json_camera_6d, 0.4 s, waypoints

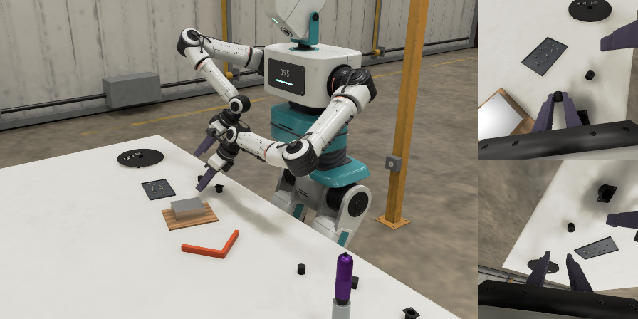R -146 -33 1773, -57 62 54, -43 34 -84, 39. L -134 94 1669, -51 67 55, 42 -37 83, 21. Base. Camera 751, -2 -93 -38
{"right": {"position": [-0.146, -0.033, 1.773], "rotation": [0.698, 0.712, -0.076, -0.434, 0.336, -0.836], "gripper": 0.039}, "left": {"position": [-0.134, 0.094, 1.669], "rotation": [-0.756, -0.649, 0.091, 0.417, -0.369, 0.831], "gripper": 0.021}, "base": [0.000, 0.000, 0.000]}

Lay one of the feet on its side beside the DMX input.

{"right": {"position": [-0.145, -0.033, 1.773], "rotation": [0.698, 0.712, -0.075, -0.434, 0.337, -0.836], "gripper": 0.039}, "left": {"position": [-0.135, 0.110, 1.678], "rotation": [-0.750, -0.654, 0.101, 0.424, -0.358, 0.832], "gripper": 0.000}, "base": [0.000, 0.000, 0.000]}
